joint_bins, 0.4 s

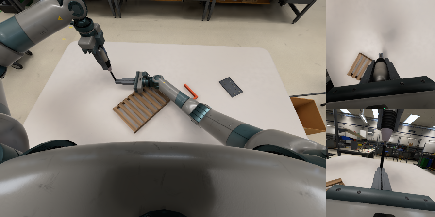R joints 34 -4 -51 58 -65 43 -95, 579 302 95, 3 100 -6, 100 -3 -1, 2. L joints 74 52 -70 107 -98 100 -38, 580 312 240, 0 1 -100, 100 -3 0, 36. Torso joints 766. Base. Camera 117 4 708, 42 1 -91, 2 -100 0

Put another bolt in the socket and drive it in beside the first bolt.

128 128 127 128 127 127 128 32 128 128 128 128 128 128 128 1 128 128 128 128
